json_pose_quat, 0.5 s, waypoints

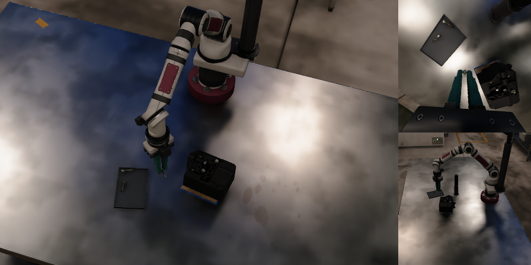R 468 -31 118, 1 8 -100, -80 60 3, 11. Camera 1371 277 1568, -59 -13 -80, -29 96 5
{"arm": {"position": [0.468, -0.031, 0.118], "rotation": [0.024, -0.444, 0.895, 0.031], "gripper": 0.011}}

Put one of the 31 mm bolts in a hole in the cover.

{"arm": {"position": [0.419, 0.058, 0.158], "rotation": [-0.206, -0.506, 0.832, -0.094], "gripper": 0.000}}
